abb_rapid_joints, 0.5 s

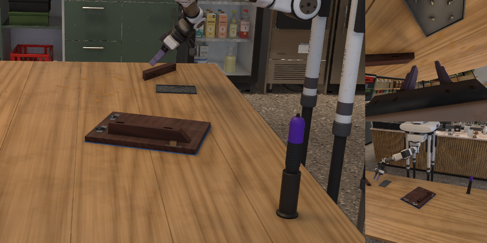R joints -8 102 114 119 134 68 -106, 660 -345 93, 60 -23 -77, 36 93 0, 44. Torso joints 647. Base. Camera 886 1872 591, -14 -94 -31, -99 14 5
MoveAbsJ [-8.5,102.1,114.3,119.4,134.5,68.4,-106.3], vmax, fine, tool0;
g_MoveTo 44.0;
Set_torso [646.7];
Set_base [0.0,0.0,0.0];

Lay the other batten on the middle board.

MoveAbsJ [-10.3,103.4,115.3,117.9,133.9,53.6,-90.5], vmax, fine, tool0;
g_MoveTo 66.0;
Set_base [0.0,0.2,0.0];
